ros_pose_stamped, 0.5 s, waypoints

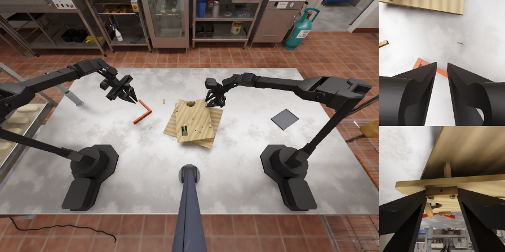R 379 -98 853, -1 60 -80, -100 -8 -5, 33. L 343 283 914, -16 -41 -90, -94 34 1, 12. Head 0 60. Camera -93 0 1412, 50 0 -87, 0 -100 0
right_pose: {position: {x: 0.3789, y: -0.0976, z: 0.8532}, orientation: {x: -0.704, y: 0.637, z: 0.215, w: 0.228}}
right_gripper: {position: 0.0334}
left_pose: {position: {x: 0.3429, y: 0.2832, z: 0.9144}, orientation: {x: 0.560, y: -0.797, z: 0.127, w: 0.187}}
left_gripper: {position: 0.0120}
head: {pan: 0.001, tilt: 1.046}

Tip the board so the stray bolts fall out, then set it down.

right_pose: {position: {x: 0.3781, y: -0.0961, z: 0.8585}, orientation: {x: -0.706, y: 0.639, z: 0.209, w: 0.223}}
right_gripper: {position: 0.0234}
left_pose: {position: {x: 0.3429, y: 0.2832, z: 0.9143}, orientation: {x: 0.560, y: -0.797, z: 0.127, w: 0.186}}
